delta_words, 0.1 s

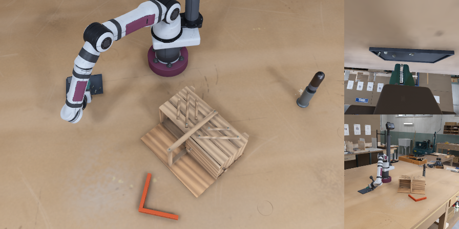R -356 1054 743, -4 51 86, -100 -1 -4, 6. Camera 1090, -1 87 49, 100 1 0

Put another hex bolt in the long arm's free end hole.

R right 17 up 33 near 14 tipnear 5 cw 3 tipleft 2 close 3
